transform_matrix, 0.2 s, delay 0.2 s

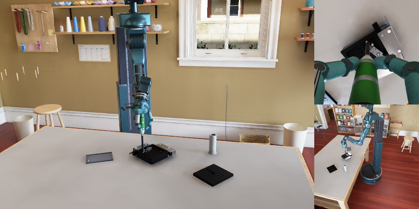R 516 -77 949, 2 0 -100, -82 57 -2, 25, tips 0 -21 151, 18 10 151, -18 10 151. Base. Camera 1959 -369 1548, -92 24 -30, 26 96 -3
matrix: -0.571 -0.821 0.021 0.516 -0.821 0.571 0.000 -0.077 -0.012 -0.017 -1.000 0.949; gripper: 0.025; thumb: 0.000 -0.021 0.151; index: 0.018 0.010 0.151; middle: -0.018 0.010 0.151
base: 0.000 0.000 0.000

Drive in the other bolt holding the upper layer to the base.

matrix: -0.571 -0.821 0.027 0.518 -0.821 0.571 0.001 -0.077 -0.016 -0.022 -1.000 0.941; gripper: 0.010; thumb: 0.000 0.002 0.139; index: -0.010 -0.007 0.132; middle: 0.010 -0.007 0.131
